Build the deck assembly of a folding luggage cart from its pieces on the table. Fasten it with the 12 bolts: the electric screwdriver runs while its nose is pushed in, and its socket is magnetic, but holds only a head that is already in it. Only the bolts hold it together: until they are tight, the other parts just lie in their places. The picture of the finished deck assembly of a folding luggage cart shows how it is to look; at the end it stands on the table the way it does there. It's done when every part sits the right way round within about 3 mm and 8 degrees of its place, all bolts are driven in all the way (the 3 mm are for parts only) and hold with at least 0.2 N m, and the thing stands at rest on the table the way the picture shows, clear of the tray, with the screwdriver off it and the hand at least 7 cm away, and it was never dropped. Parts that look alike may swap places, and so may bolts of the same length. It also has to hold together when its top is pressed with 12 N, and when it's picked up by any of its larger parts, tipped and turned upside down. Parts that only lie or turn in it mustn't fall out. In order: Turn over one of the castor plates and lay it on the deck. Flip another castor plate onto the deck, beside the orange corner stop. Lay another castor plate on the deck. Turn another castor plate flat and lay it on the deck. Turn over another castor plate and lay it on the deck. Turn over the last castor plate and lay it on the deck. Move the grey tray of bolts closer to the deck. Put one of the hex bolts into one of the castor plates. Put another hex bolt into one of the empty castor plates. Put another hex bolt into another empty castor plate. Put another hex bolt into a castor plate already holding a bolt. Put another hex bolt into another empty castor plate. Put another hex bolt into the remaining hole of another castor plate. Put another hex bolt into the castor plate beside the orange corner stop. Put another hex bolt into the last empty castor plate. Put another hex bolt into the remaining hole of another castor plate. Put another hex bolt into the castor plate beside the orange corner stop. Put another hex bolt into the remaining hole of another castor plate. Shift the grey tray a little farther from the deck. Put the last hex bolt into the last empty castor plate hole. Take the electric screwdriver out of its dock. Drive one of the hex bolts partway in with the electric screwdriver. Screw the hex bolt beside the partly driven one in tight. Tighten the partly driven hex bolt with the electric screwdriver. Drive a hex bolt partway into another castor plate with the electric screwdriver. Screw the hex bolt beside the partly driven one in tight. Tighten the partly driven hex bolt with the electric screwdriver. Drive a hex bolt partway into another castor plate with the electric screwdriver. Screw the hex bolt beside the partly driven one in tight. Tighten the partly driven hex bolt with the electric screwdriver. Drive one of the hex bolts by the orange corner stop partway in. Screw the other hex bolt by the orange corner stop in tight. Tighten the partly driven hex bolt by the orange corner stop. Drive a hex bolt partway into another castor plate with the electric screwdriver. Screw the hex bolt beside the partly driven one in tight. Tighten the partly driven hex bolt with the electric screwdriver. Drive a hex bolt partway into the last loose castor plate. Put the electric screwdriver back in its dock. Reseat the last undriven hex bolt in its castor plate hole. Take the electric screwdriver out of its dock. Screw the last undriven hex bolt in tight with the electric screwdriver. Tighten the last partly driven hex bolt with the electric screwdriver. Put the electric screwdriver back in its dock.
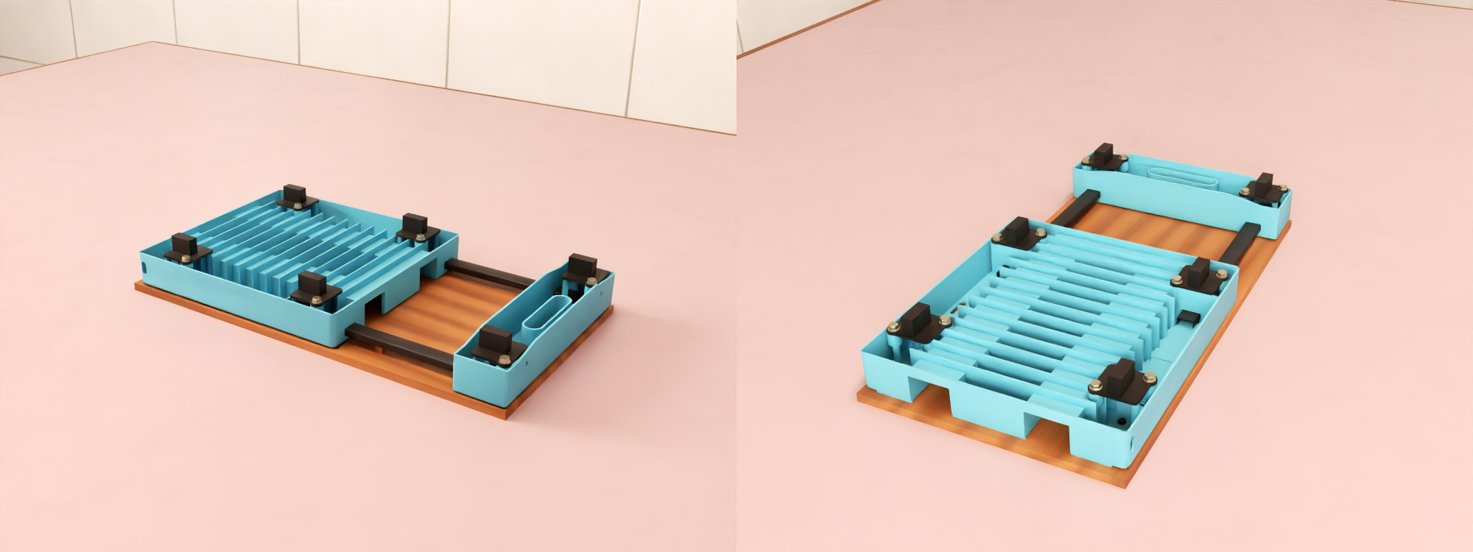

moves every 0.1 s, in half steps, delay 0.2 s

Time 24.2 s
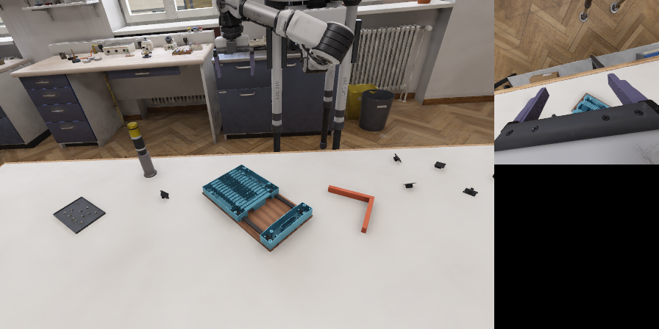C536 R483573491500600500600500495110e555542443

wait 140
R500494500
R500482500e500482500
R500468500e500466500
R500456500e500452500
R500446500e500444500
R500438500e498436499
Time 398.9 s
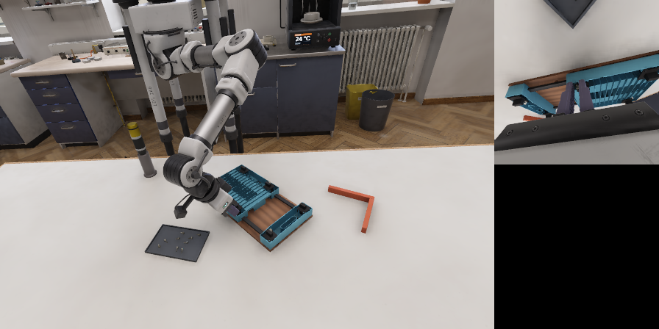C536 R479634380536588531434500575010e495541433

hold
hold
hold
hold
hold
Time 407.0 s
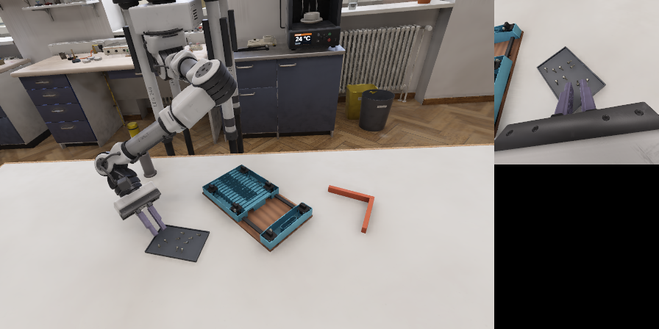C536 R431636364555565447431500427014e475553413

R505516497500500500500
R500510500
R500506500
R500504500
hold
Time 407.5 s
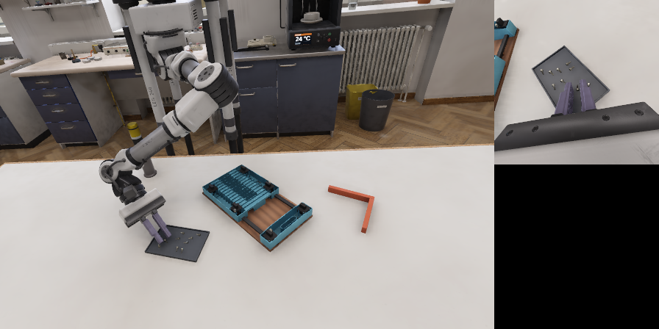C536 R433640362555565448432500427014e475555414

hold
R500500500500500500486
hold
hold
hold
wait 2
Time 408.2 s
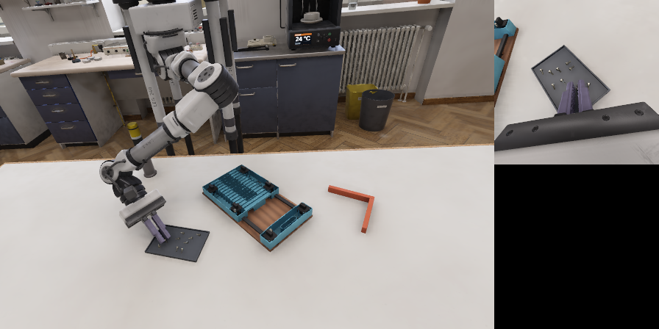C536 R433640362555565448432499427006e475556414

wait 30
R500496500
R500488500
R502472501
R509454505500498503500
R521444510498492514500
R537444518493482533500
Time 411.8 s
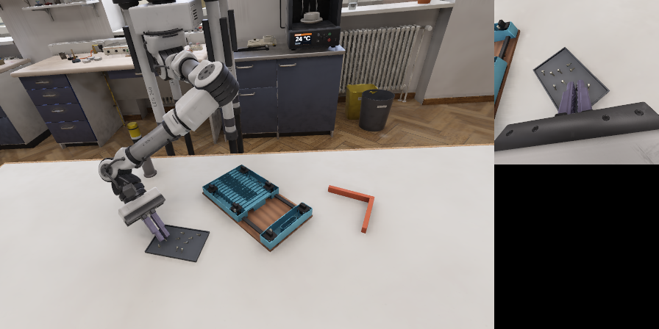C536 R433636363555565448432499427006e477552415

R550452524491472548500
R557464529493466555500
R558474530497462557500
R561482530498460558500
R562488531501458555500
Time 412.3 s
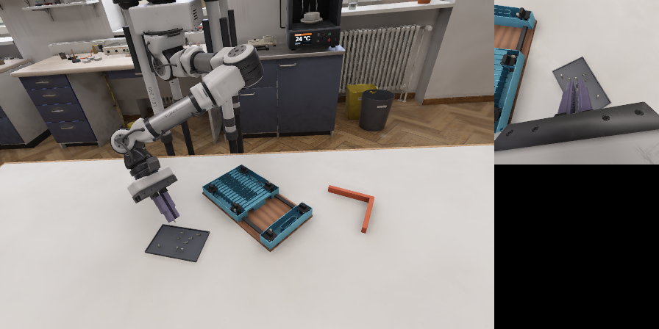C536 R444623368539580455454474415006e501550437

R564496533503458552500
R564500533506456552500
R565502531509454552500
R564504533513454550500
R565508534517454548500
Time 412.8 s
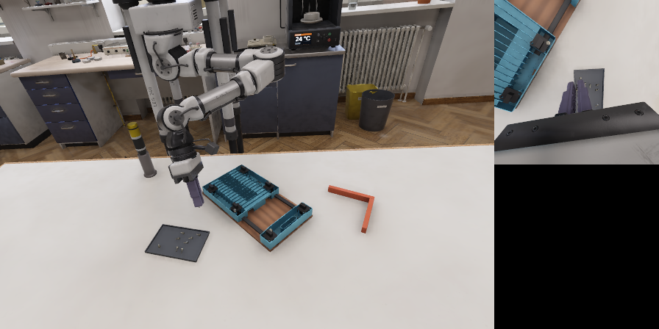C536 R461621377510594467507466406006e515561467

R562510531518456544500
R557510529519462537500
R546510523517470530500
R533508517512478520500
R519506511507486511500
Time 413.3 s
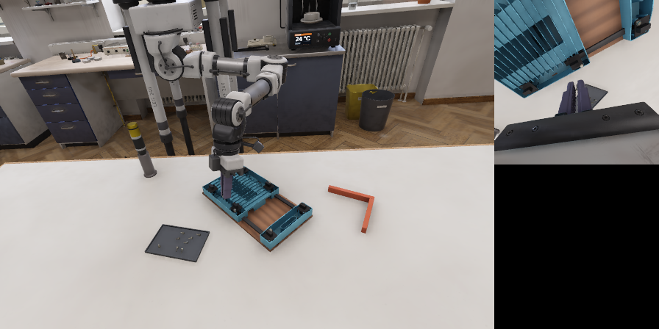C536 R477623385482596480552492415006e517570483

hold
hold
hold
hold
hold
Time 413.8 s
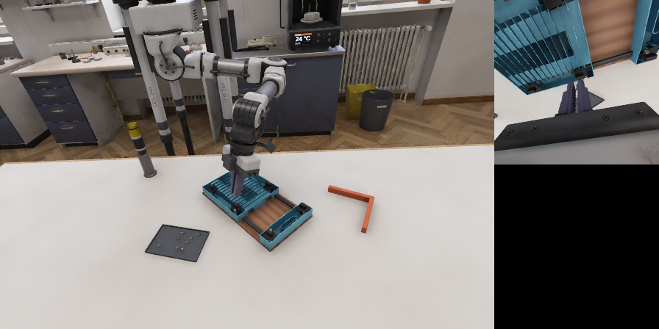C536 R481624387477596482559499419006e517571485

hold
R500500500502500501500
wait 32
R502502501
R503508503
R507516504
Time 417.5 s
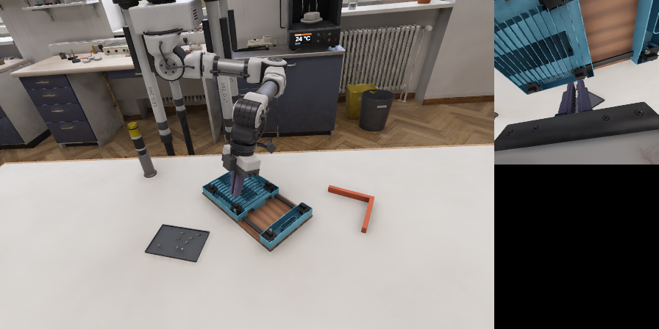C536 R481624387477596483559500419006e517571485

R509524505
R509530505
R505528504
R502522501
R500514500
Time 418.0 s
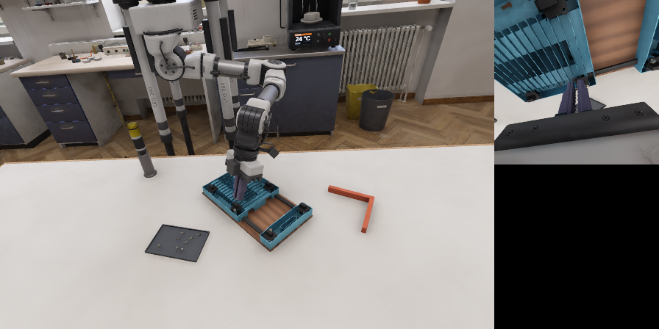C536 R483631388476596483559500419006e516574486

R500510500
hold
R500504500
hold
R500502500
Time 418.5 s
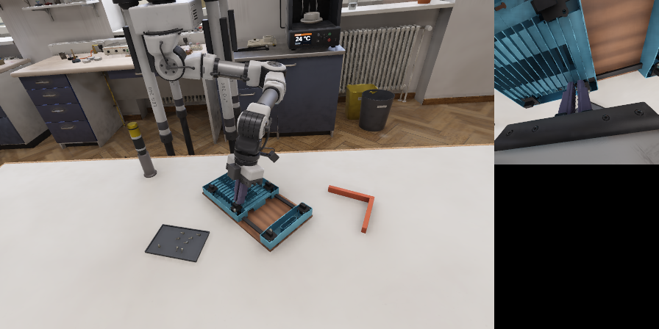C536 R483633388477596483559500419006e516575486

R501502498
hold
hold
hold
hold
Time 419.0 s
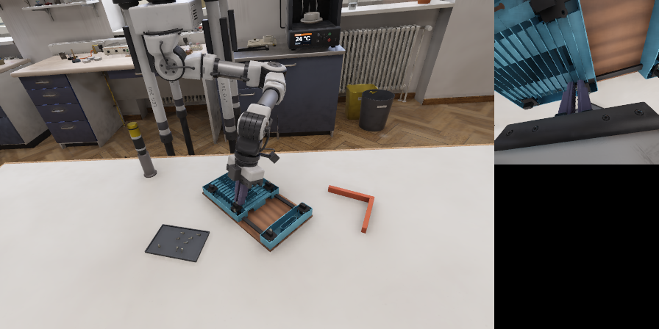C536 R483633388477596483559500419006e516575486

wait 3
R497500500
hold
R498502499500500500514
R498502499500500500504
hold
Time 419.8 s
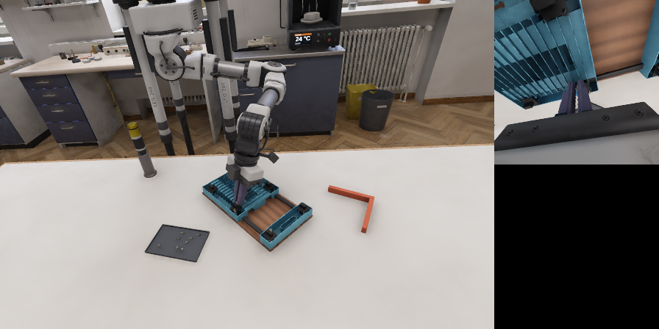C536 R482634388477596483559500419006e516575486

hold
hold
hold
hold
hold
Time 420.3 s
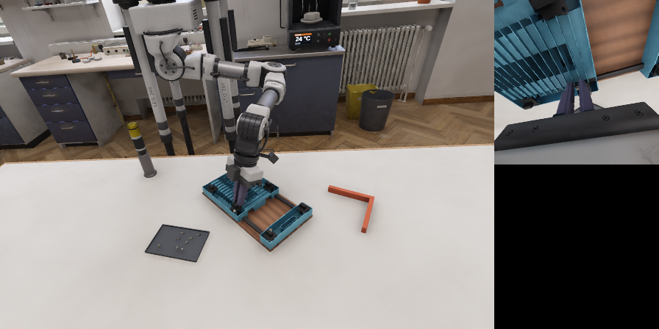C536 R482634388477596483559500419010e516575486

hold
hold
hold
hold
hold
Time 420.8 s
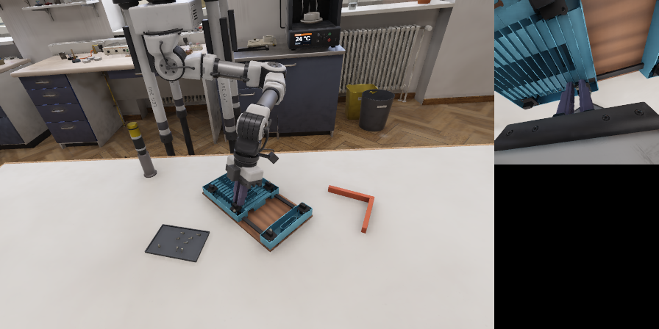C536 R482634388477596483559500419010e516575486

hold
hold
hold
hold
hold
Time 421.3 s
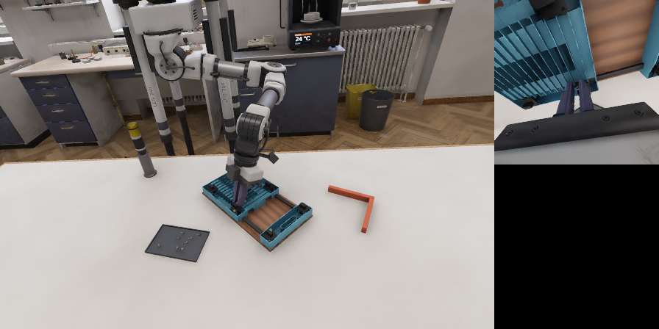C536 R482634388477596483559500419010e516575486

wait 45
R500494500
R500482500
R495472496498506499504
R488466490497518497500
R480470486497534495500
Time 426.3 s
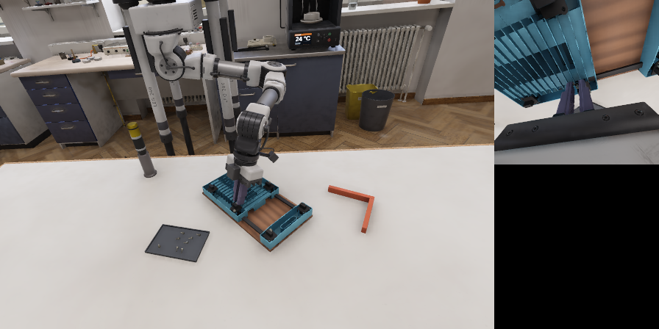C536 R482631388477596483559500419010e516574486

R479480485495552493500
R479490485494564492500
R477496486492568494500
R477498486492568494500
R479498485494570495500
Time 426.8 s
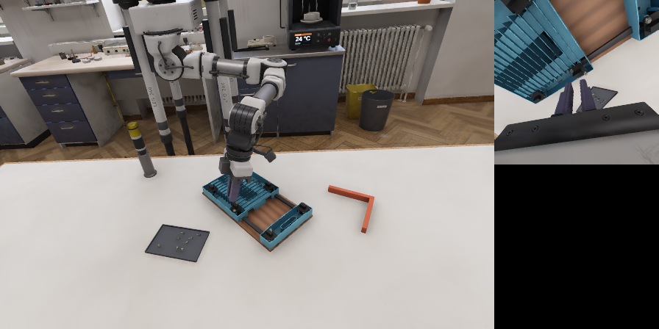C536 R477626384476596489520494402014e516570477

R479498485493570496500
R477498484491570498500
R477500484493570499500
R477500484492568501500e488508458
R477502484493568502500
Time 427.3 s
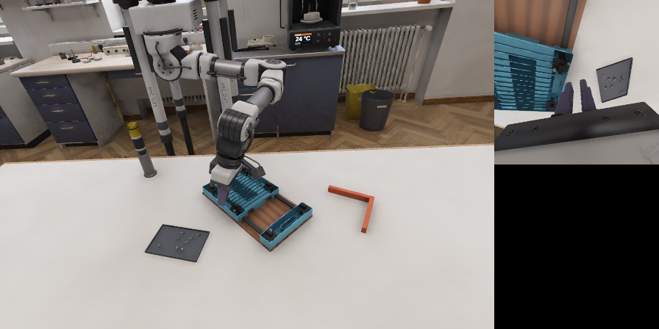C536 R471625380475597498458487410014e514568466

R477502484492570504500
R477502484491570505500
R477504484491568505500
R477504481492568506500
R477502481491570508500
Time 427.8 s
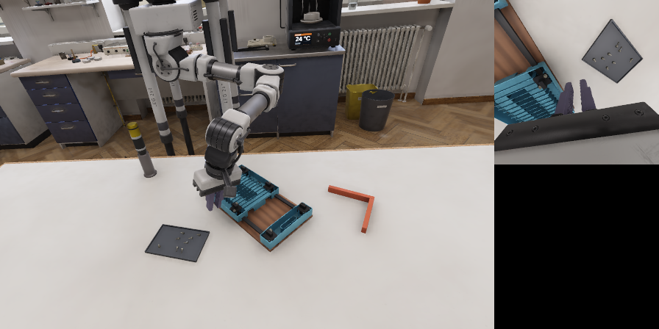C536 R465626376474596507413480454014e510570456

R476502482491570511500
R474504484491568511500
R473506483491568511500
R474506481491568514500
R474506481490568515500
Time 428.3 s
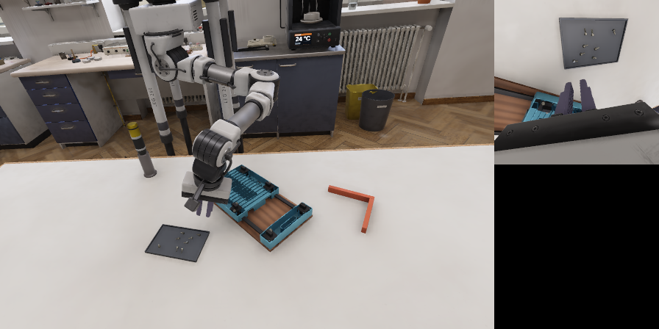C536 R458627371473595517406471516014e505571445

R474506481492566516500
R473506483492566516500
R474506481490566518500
R476506482489566519500
R476506482490566521500
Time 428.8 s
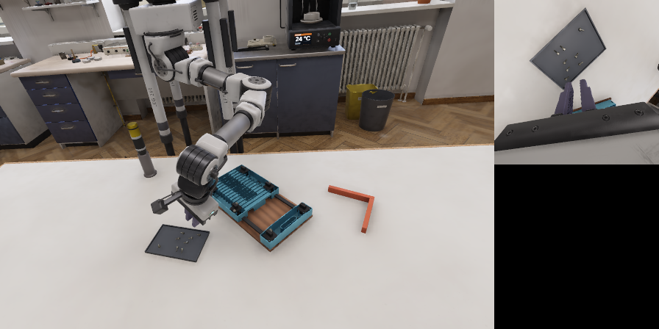C536 R451628366473593526438463569014e497573435

R473506483489566522500
R473506483491566524500
R474508481489566525500
R474508481489564525500
R474508481491564526500e461490465
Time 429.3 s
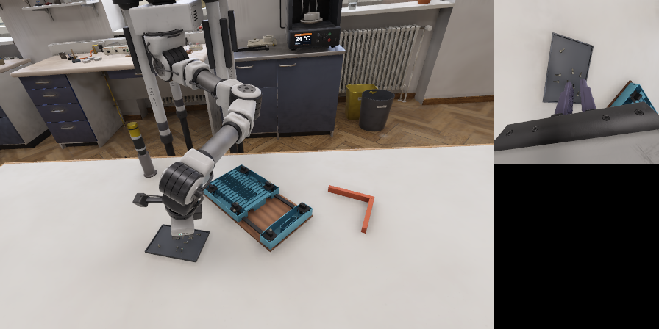C536 R445630362472590534497463593014e489575426

R474508481490564528500
R473508480488562529500
R471510481490562531500
R474508481490558531500
R477508484490552528500
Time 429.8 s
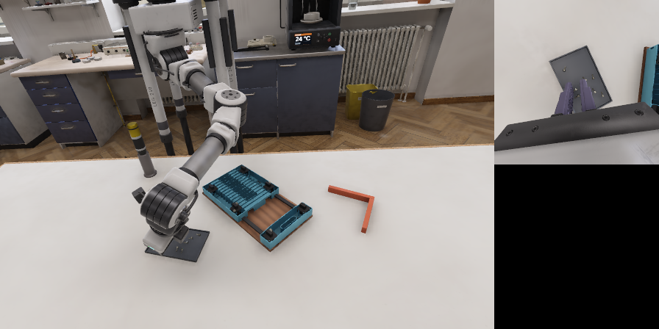C536 R438632356472586542556479580014e478575417

R482508487492544522500
R486508491494532516500
R491504495497518510500
R497502497
R498500499
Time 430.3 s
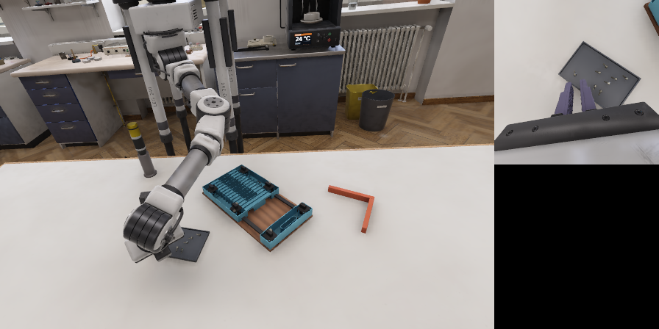C536 R433634353472583548585499552014e469576412

R500500500500500500500
hold
R500500500
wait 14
R497500503
R496502507e510496503
R492506516e519492508
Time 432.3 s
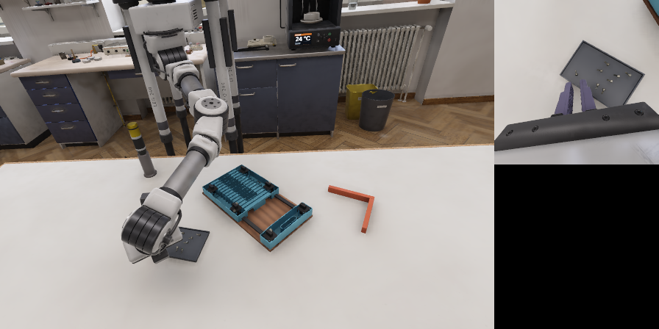C536 R432634353472583548586500551014e469576412

R487510525
R484514528
R485520527500498500500
R490520518
R496518507
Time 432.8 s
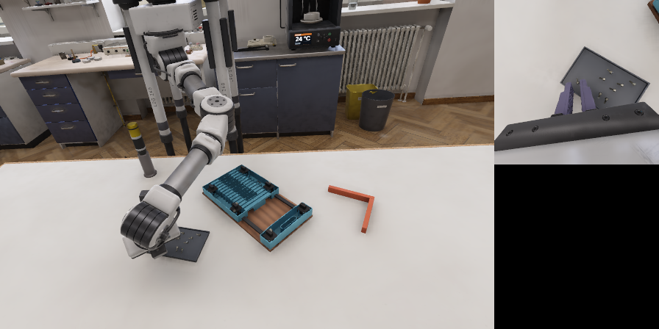C536 R429637358472583548586500551014e474577416

R499512502
R500508500
hold
R501504498
R500502500500500500486
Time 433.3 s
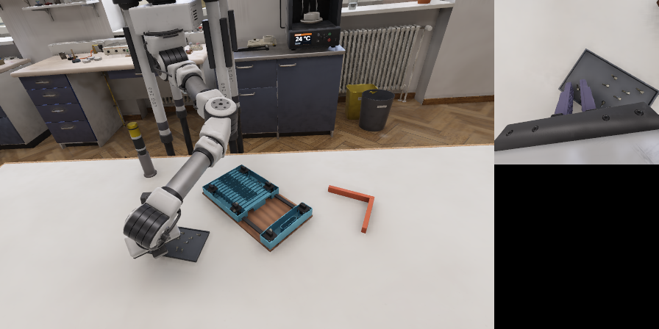C536 R428640360472583548586500551014e475579416

R500502500
hold
hold
hold
hold
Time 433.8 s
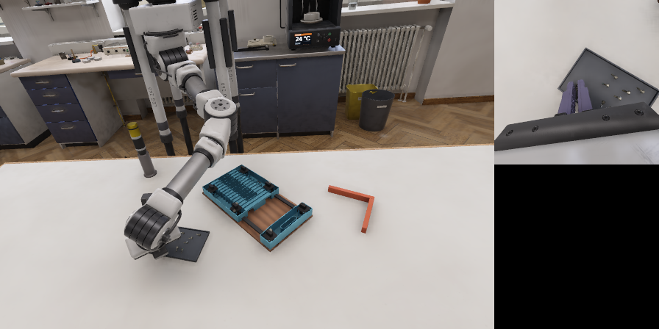C536 R428641360472583548586500551006e475579416

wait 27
R500498500
R500488500
R502476501
R505460507500498497500
R510448513502492491500e526464509
R519444527505478475500e537436512
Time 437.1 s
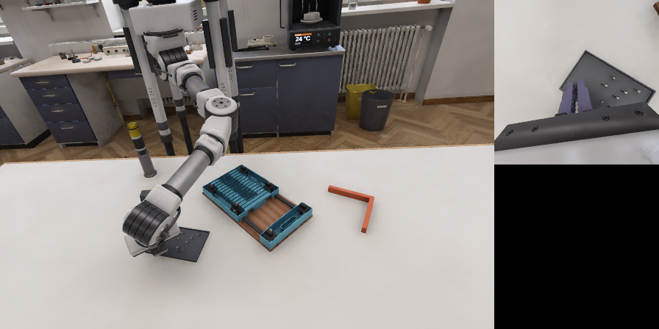C536 R429636360472583548585499552006e476577417

R529450537508464460500
R532462543507456451500
R532478543505454450500
R532484543504454451500
R532488545501454452500
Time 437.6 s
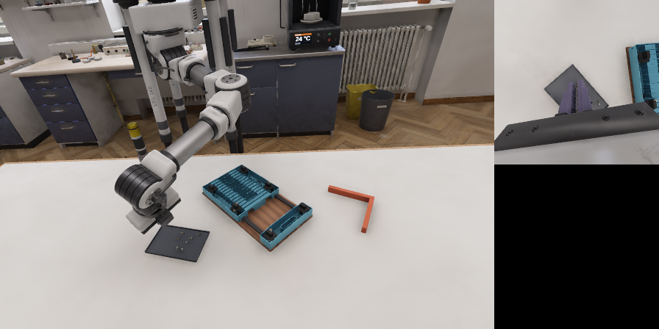C536 R436625370488588545560470575006e486562422

R534490547497452451500e523448522
R535494548496452452500
R537498549493452452500
R540500549491452451500
R537502549489452451500
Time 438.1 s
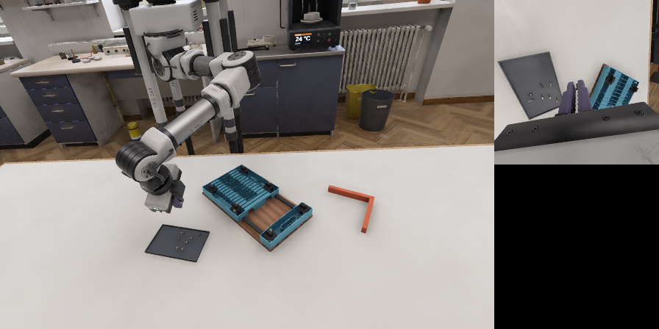C536 R445623382509590542506458590006e493549428

R537504549486452454500
R537506552483454455500
R537508552480454455500
R532510545481460461500
R529508537483466467500
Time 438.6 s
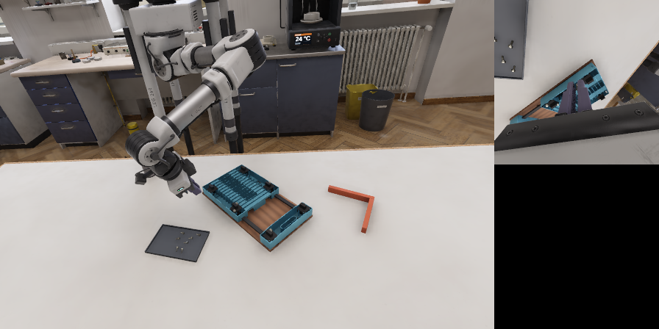C536 R455624396530588538452480586006e496538434

R521506528488476477500
R511504517492484485500
R504504508496492492500
hold
hold
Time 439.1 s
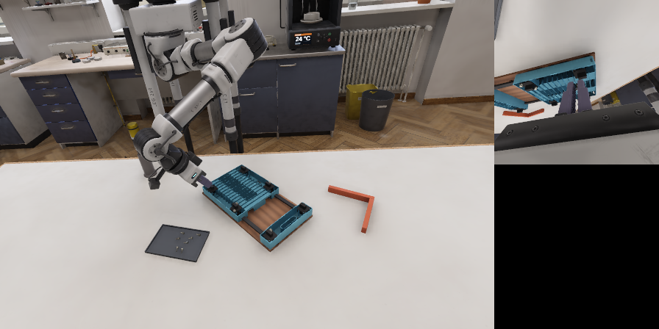C536 R460626402540584536434500575006e496535435

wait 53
R500502500
R500508500
R498518499
R498526499
R500528500
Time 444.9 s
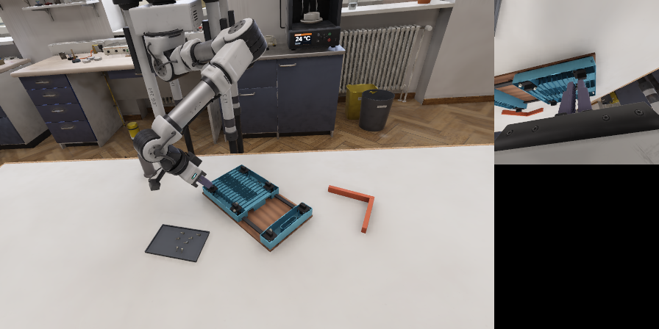C536 R460627402540584536434500575006e495536435

R500522500
R500514500
R500508500
R500506500
R500504500
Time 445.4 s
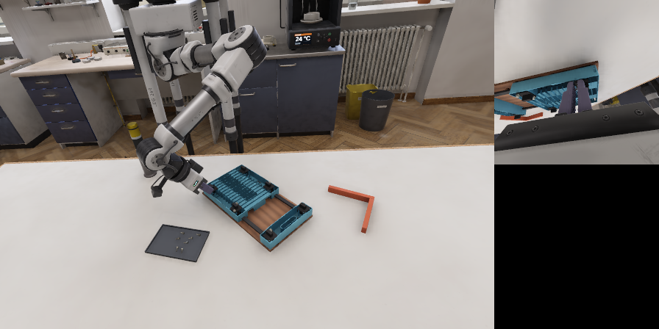C536 R459632402540584536434500575006e495539433

R498504499
hold
hold
hold
hold
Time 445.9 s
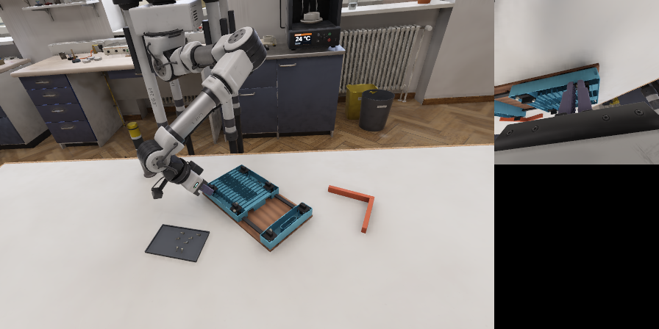C536 R459633402540584536434500575006e495540433

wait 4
R502500501
hold
R502500501
R502500501499500502514
R500500500499500502504
hold
hold
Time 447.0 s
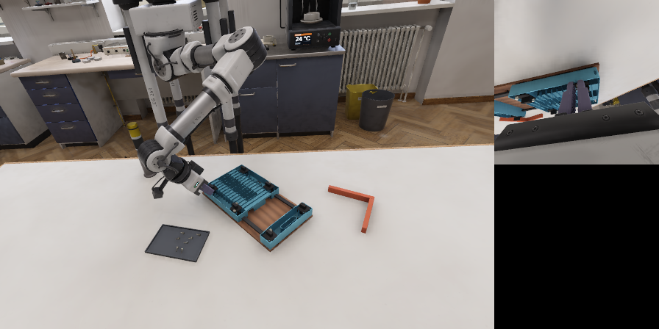C536 R460633402540585535434500575006e496539434

hold
hold
hold
hold
hold
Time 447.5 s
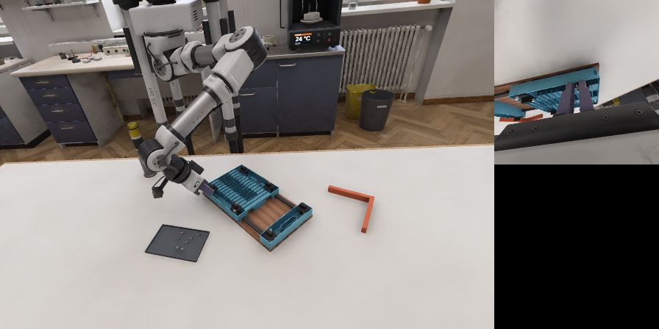C536 R460633402540585535434500575010e496539434

hold
hold
hold
hold
hold
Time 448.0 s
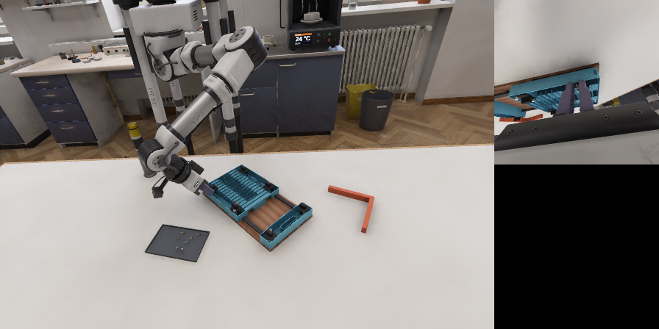C536 R460633402540585535434500575010e496539434

hold
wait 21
R500498500
R502490501
R501480498500500500490
R497468485497500500500
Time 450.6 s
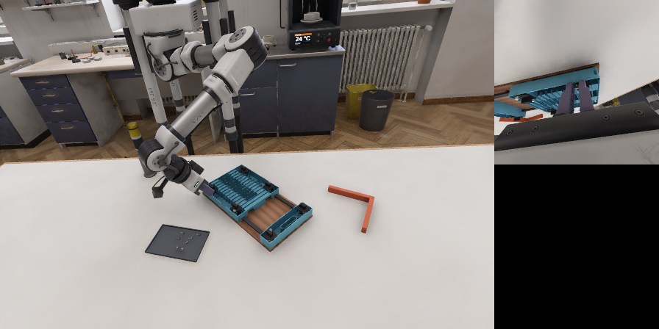C536 R460633402540585535434500575010e496539434

R493464468492496506500
R488474440481490513500
R484490416473486519500
R480504402469486524500
R480512400471486525500
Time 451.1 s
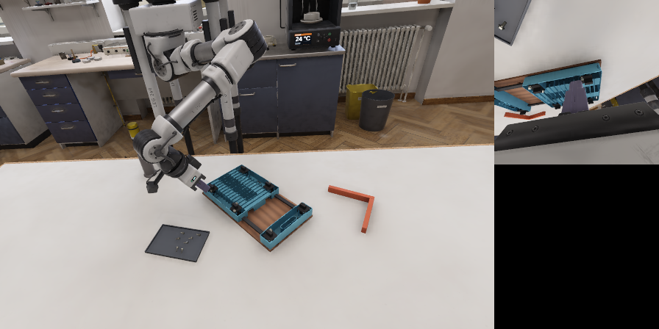C536 R458626393533590529430502572000e496536435

R480518400474484525500
R480520402474484525500
R481522411476486522500
R485520427480490517500
R488518449487492513500
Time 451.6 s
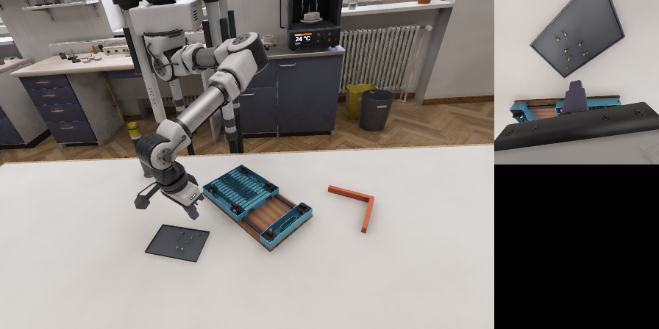C536 R452630367508599509420502561000e496546433

R491512467491496508500
hold
hold
R500500500
hold
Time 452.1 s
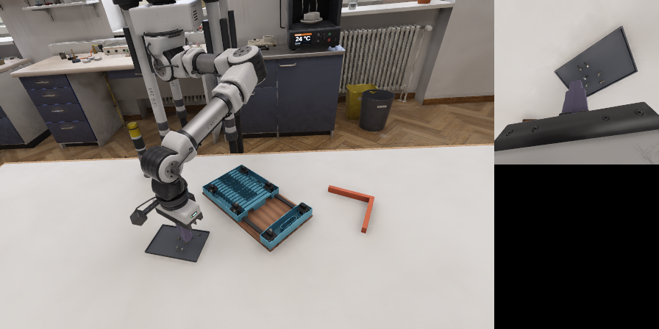C536 R450633357500600500418500557000e496550431

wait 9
R500504500
R500510500
R498522499
R498530499
R500532500
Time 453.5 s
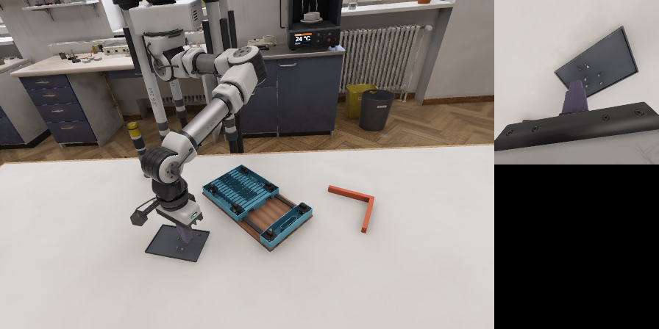C536 R450634357500600500418500557000e496551431

R500528500499498502500
R500518500
R500512500
R499506502
hold
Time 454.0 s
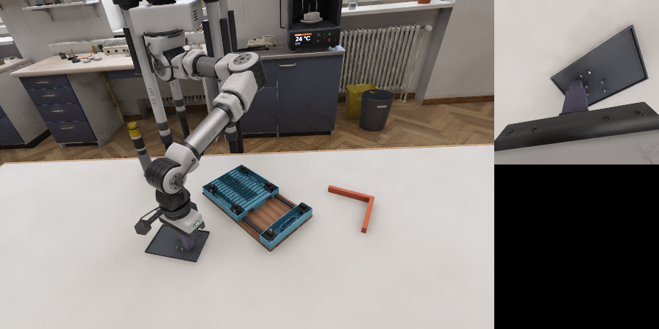C536 R450641357500600500417500556000e495554431

R495500503
R493500505e502506501
R492500506
R492500506
R491498505
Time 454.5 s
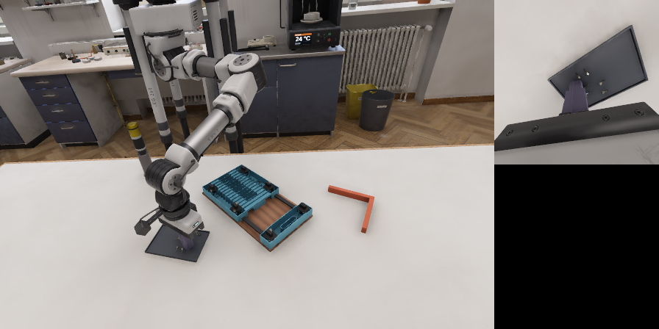C536 R449641358499600500417500556000e496555431

R491498505
R493500505
R497500503
R500494500
R500486500
